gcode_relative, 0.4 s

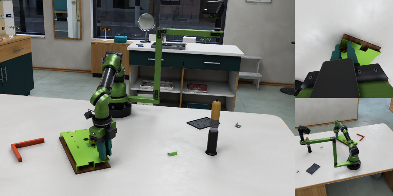R 558 82 49, -9 5 -99, 88 -46 -10, 20. Camera 1586 345 612, -95 -10 -31, -12 99 4

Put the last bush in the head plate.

G91 G1 X-2.5 Y1.7 Z-5.3 A-2.0 B-4.1 C0.1 S0.0
